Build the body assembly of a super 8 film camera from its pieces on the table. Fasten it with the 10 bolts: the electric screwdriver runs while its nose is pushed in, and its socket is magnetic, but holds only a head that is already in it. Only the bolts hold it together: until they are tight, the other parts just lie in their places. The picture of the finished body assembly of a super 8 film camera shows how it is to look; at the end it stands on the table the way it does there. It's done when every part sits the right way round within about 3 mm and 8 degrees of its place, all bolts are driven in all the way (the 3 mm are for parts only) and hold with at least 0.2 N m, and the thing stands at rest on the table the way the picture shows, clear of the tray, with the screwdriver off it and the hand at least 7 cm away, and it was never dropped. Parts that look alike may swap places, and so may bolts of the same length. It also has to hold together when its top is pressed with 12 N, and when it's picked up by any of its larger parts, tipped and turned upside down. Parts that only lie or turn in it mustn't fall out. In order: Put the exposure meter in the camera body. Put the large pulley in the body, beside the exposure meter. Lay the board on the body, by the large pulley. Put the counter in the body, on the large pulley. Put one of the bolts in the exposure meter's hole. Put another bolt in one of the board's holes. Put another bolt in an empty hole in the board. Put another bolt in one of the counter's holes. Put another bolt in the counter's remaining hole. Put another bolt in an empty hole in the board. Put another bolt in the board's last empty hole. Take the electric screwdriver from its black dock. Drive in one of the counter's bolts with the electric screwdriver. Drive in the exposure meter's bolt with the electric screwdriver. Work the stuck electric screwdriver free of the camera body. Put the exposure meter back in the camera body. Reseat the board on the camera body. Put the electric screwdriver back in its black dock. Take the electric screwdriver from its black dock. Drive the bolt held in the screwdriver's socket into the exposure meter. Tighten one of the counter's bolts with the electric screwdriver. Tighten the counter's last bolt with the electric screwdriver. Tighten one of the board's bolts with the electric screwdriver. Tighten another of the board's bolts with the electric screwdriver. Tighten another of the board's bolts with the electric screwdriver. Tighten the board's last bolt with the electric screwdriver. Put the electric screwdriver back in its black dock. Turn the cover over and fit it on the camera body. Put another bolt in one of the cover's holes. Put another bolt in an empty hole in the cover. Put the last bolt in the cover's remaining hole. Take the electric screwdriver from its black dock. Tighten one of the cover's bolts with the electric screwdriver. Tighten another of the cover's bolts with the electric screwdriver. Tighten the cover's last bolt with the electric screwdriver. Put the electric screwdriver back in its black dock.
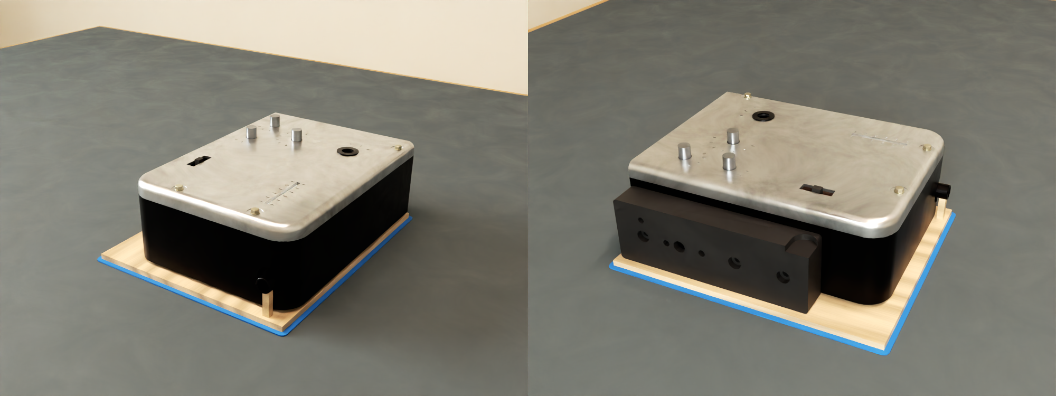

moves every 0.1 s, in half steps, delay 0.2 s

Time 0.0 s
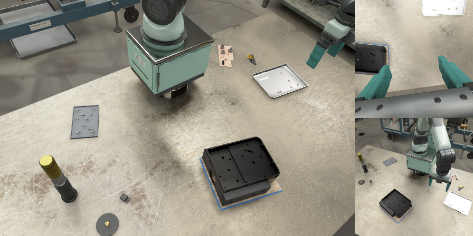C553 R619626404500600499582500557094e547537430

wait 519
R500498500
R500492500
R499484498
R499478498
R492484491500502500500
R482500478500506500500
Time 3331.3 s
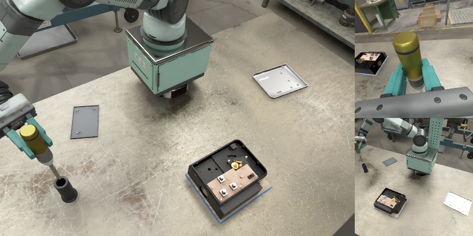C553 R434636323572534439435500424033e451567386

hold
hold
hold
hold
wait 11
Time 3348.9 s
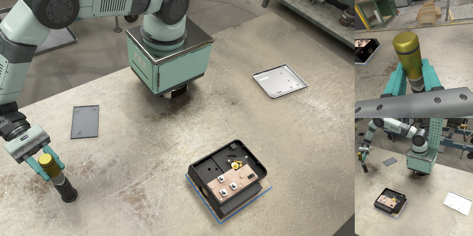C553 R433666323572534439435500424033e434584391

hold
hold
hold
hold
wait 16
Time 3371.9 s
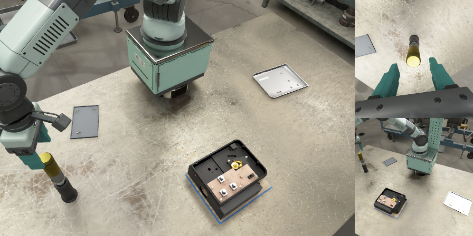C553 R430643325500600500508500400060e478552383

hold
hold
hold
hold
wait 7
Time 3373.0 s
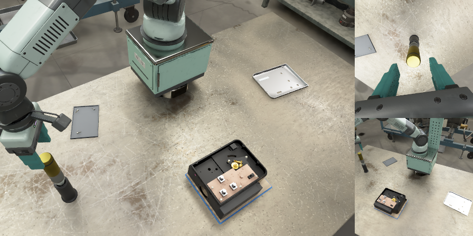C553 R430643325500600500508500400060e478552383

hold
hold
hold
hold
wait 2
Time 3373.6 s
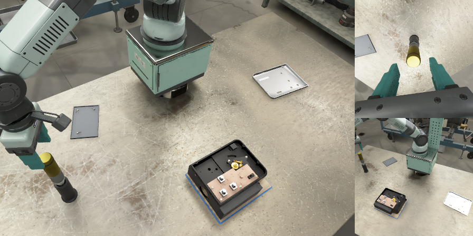C553 R430643325500600500508500400060e478552383

hold
hold
hold
hold
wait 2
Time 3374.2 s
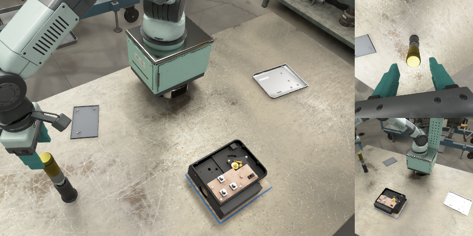C553 R430643325500600500508500400060e478552383

hold
hold
hold
hold
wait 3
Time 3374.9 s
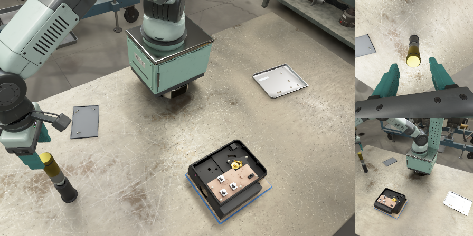C553 R430643325500600500508500400060e478552383

hold
R501504502
R501510502
R500520500499500498500
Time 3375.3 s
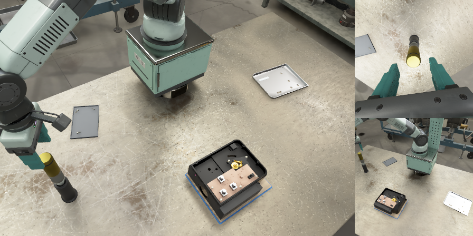C553 R430643325500600500508500400060e478552383

R499534498498500497500
R500550500
R500558500499500498500
R500562500
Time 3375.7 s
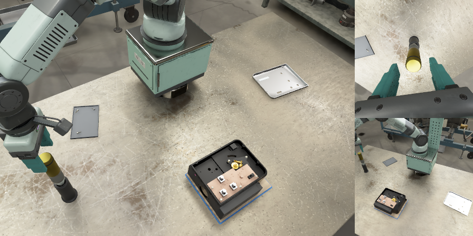C553 R430649325501600499508499400060e477554382

R500560500498500501490
R502552499
R500540500500500500484
R500528500
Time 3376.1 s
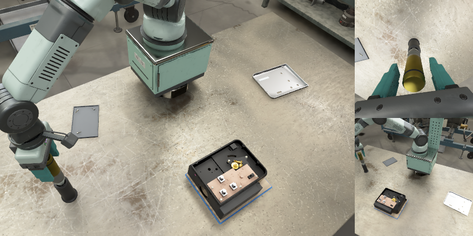C553 R430663325501600498509498400058e475560378

R500514500
hold
R500502500500500500460
R500500500500500500460
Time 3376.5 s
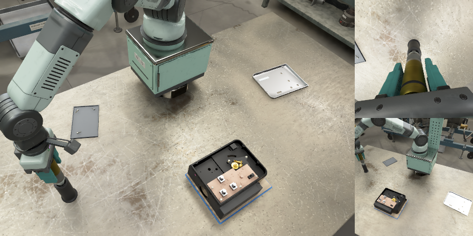C553 R430667325501600498508498400044e474562377

R500500500500500500490
R500500500500500500490
R500500500500500500490
hold
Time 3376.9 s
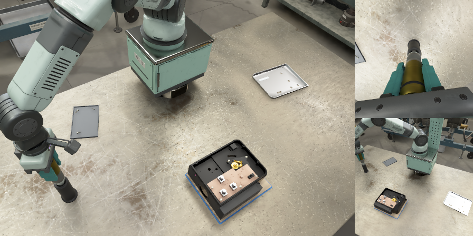C553 R430667325502600498508498400034e474562377

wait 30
R500488500
R500458500
R502428499
R502414499
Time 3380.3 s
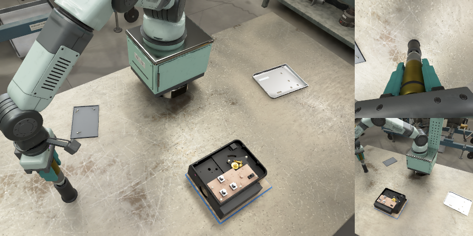C553 R430666325502600499508498400034e474562377

R500414500
R499416498
R499420498
R499420498
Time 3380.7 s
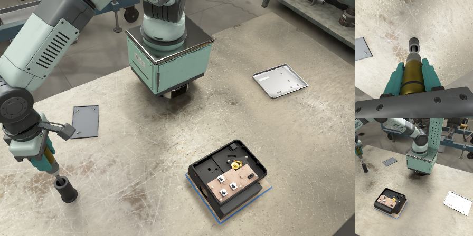C553 R431650325501600498508498400034e477554382

R500420500
R500418500
R497416499
R499416498
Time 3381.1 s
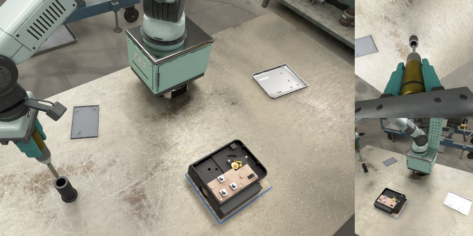C553 R431633325502600499508498400034e479549386

R500418500
R500420500
R500420500
R500418500
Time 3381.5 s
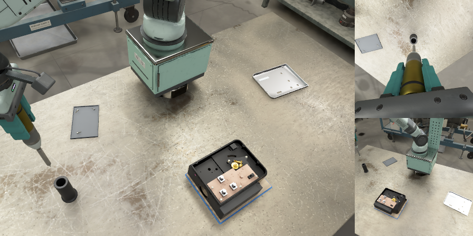C553 R430615325501600499508498400034e479546390

R500432500
R500462500
hold
hold
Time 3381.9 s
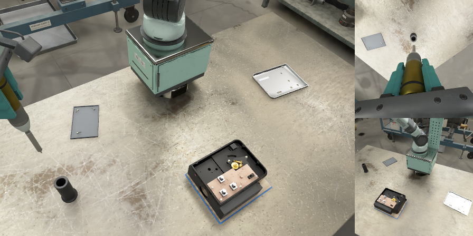C553 R430597325501600498508498400034e478544392

hold
hold
hold
hold
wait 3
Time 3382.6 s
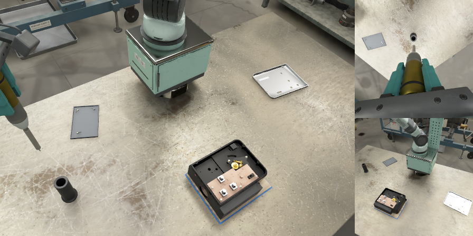C553 R431597325501600498508498400034e478544392

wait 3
R502496499
R513496494500496500500
R535498488500486500500
R566498480500476500500
R596498476500466500500
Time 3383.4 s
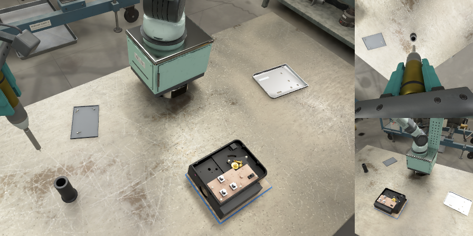C553 R432597324501600499511498401034e480544391

R623496475500458500500
R655496477500448500500
R679496485500438500500
R693498500500430500500
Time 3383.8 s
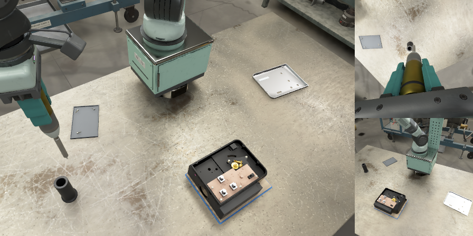C553 R451597320501600499533499405034e487541393

R711496517500422500500
R712496538500420500500
R718496560500416500500
R702498579500418500500
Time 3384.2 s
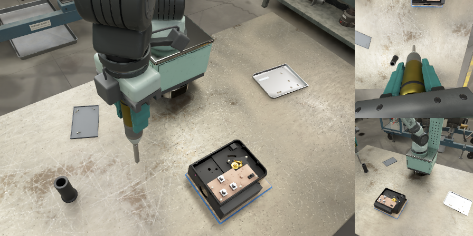C553 R492597320501600500575499434034e502535400

R688498595500418500500
R670498607500420500500
R639498607500428500500
R612498600500438500500e519486549
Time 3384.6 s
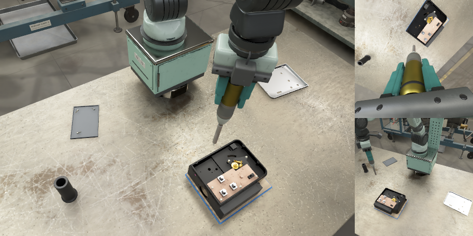C553 R537597336500600500600500491034e513529413

R585498588500450500500
R560498571500460500500
R534498543502476499500
R514500519502490499500
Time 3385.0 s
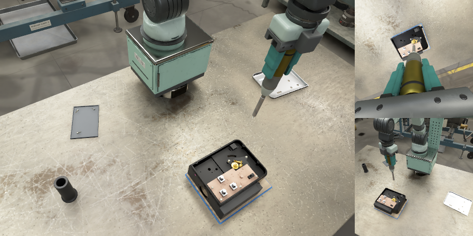C553 R564597359500600499591501541034e517526426

R503498505
hold
hold
hold
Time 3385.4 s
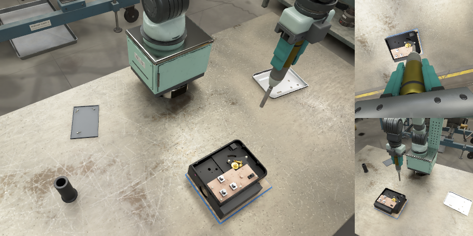C553 R567597364500600499587500548034e517526427

hold
R500500500
R500502500
R500512500
R500526500
R500546500
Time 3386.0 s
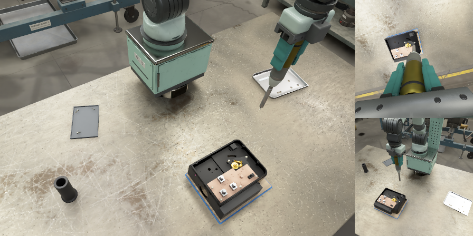C553 R567598363500600499588500548034e517526426

R502566499
R502586499
R502598499
R500600500
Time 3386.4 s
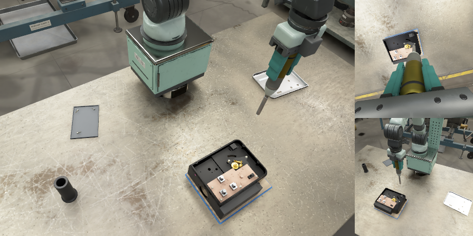C553 R567608363500600499588500548034e518526425

R500594500
R500582500
R499566503
R498544501
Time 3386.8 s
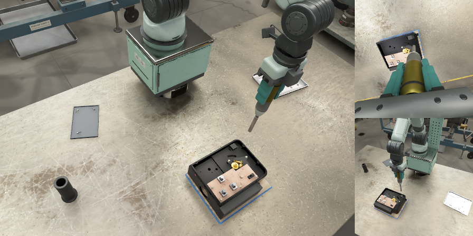C553 R568629363500600499588500548034e523530418

R498528501
R499514498
R500504500
hold
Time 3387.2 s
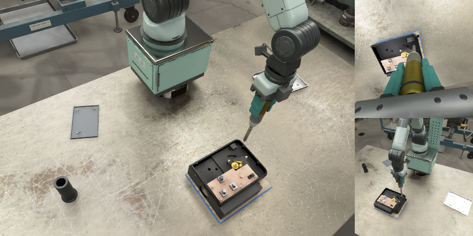C553 R568641363500600499588500548034e527533414

hold
hold
hold
hold
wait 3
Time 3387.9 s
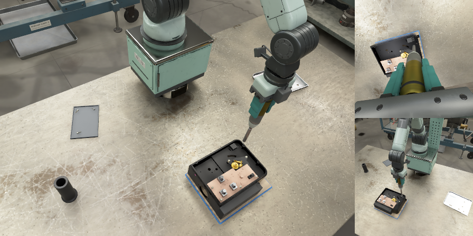C553 R568642363500600500588500548034e527533414

hold
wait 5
R500500500
R500502500
R498508501
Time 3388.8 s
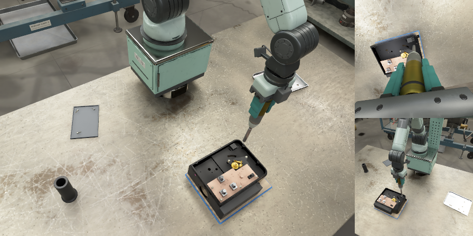C553 R568642363500600499588500548034e527533414

R498514501
R500516500
R500516500
R500510500
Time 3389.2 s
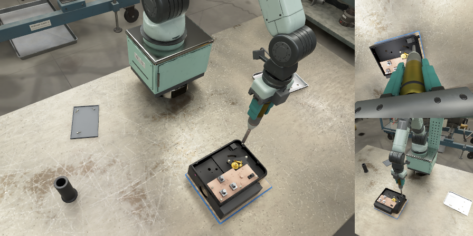C553 R567644363500600500588500548034e527534413

R500504500
hold
hold
hold
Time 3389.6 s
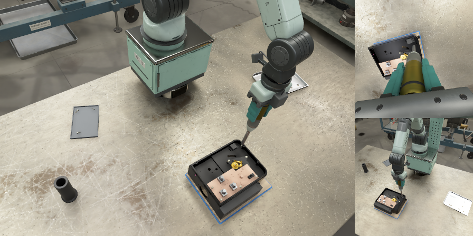C553 R567646363500600499588500548034e528534412

hold
hold
hold
hold
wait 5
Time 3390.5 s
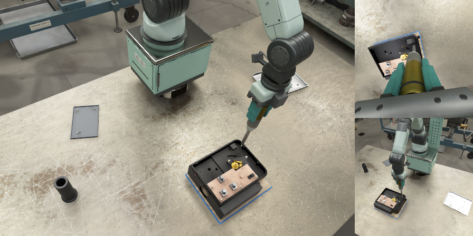C553 R567646363500600500588500548034e528534412

hold
hold
hold
hold
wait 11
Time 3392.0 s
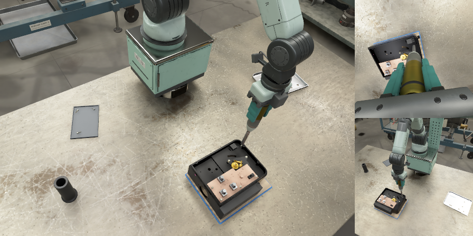C553 R567646363500600500588500548034e528534412

hold
hold
hold
hold
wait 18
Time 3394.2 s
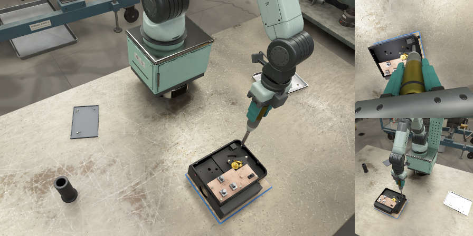C553 R567646363500600500588500548034e528534412

hold
hold
hold
hold
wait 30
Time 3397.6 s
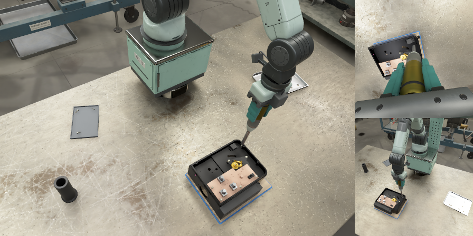C553 R567646363500600500588500548034e528534412

hold
hold
hold
hold
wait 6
